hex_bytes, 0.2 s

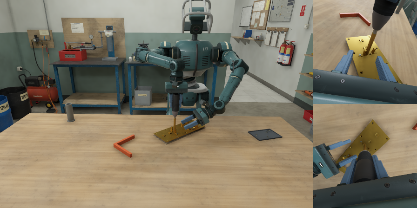R 102 403 1016, 0 100 -1, -100 0 -6, 37. L 158 517 1013, -89 44 -12, -14 0 99, 56. Base. Camera 1347, 0 37 93, 100 0 0

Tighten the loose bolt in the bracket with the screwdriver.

800800800800800800C098008008008008008007DD800800800
